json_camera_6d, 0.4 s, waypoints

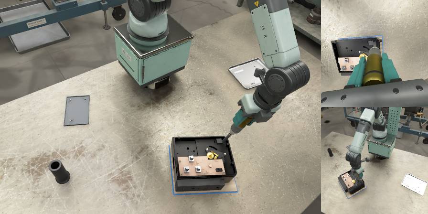R 258 43 751, -17 50 85, 98 -5 22, 33. Camera 829, 8 -60 -80
{"arm": {"position": [0.258, 0.043, 0.751], "rotation": [-0.148, -0.867, 0.476, 0.975, -0.047, 0.217], "gripper": 0.033}}

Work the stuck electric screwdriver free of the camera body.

{"arm": {"position": [0.256, 0.038, 0.753], "rotation": [-0.156, -0.848, 0.506, 0.973, -0.045, 0.226], "gripper": 0.000}}
